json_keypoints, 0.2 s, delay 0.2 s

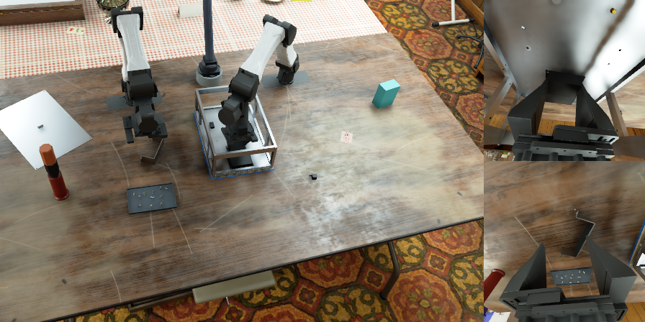R 294 -300 844, -1 0 -100, 1 100 0, 75. L 375 -1 796, 32 -2 -95, 6 100 0, 51. Camera 1401 -410 2071, -58 25 -78, 29 95 9
{"right": {"points": [294.9, -299.6, 964.0, 293.9, -347.4, 844.1, 294.4, -252.4, 843.9]}, "left": {"points": [336.8, 0.8, 909.4, 377.1, 34.5, 795.8, 372.9, -36.6, 795.5]}}

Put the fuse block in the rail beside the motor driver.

{"right": {"points": [295.0, -299.6, 964.2, 294.0, -347.5, 844.4, 294.6, -252.5, 844.1]}, "left": {"points": [336.3, 1.2, 912.9, 376.4, 32.8, 799.2, 372.4, -34.6, 799.0]}}
